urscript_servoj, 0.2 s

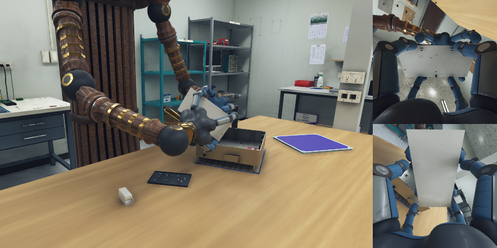R joints 27 38 -53 52 119 -97 -26, 655 -6 988, -35 94 0, 91 34 26, 164, tips 0 -92 179, 92 0 179, 0 92 179, -93 0 179. L joints 87 25 -106 98 113 -49 -103, 622 14 1004, 34 -94 1, 23 7 -97, 126, tips 0 75 179, 74 4 179, -4 -70 179, -73 -2 179. Torso joints 467. Base. Camera 1220 -706 1198, -67 70 -25, 72 70 1
servoj([0.4685, 0.6592, -0.9278, 0.9144, 2.0698, -1.6871, -0.4570]) # right
rq_move(41) # right
set_thumb([0.000, -0.092, 0.179]) # right
set_index([0.092, 0.000, 0.179]) # right
set_middle([0.000, 0.092, 0.179]) # right
set_ring([-0.093, 0.000, 0.179]) # right
servoj([1.5135, 0.4279, -1.8496, 1.7164, 1.9787, -0.8522, -1.8032]) # left
rq_move(91) # left
set_thumb([0.000, 0.075, 0.179]) # left
set_index([0.074, 0.004, 0.179]) # left
set_middle([-0.004, -0.070, 0.179]) # left
set_ring([-0.073, -0.002, 0.179]) # left
set_torso([0.467])
set_base([0.000, 0.000, 0.0000])

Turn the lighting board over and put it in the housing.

servoj([0.4680, 0.6598, -0.9274, 0.9132, 2.0704, -1.6878, -0.4578]) # right
rq_move(43) # right
set_thumb([0.000, -0.091, 0.179]) # right
set_index([0.091, 0.000, 0.178]) # right
set_middle([0.000, 0.091, 0.178]) # right
set_ring([-0.090, 0.000, 0.179]) # right
servoj([1.5136, 0.4277, -1.8490, 1.7160, 1.9794, -0.8532, -1.8038]) # left
rq_move(110) # left
set_thumb([0.000, 0.069, 0.178]) # left
set_index([0.060, 0.000, 0.178]) # left
set_middle([0.000, -0.058, 0.177]) # left
set_ring([-0.063, 0.000, 0.178]) # left
set_base([0.000, 0.000, -0.0002])
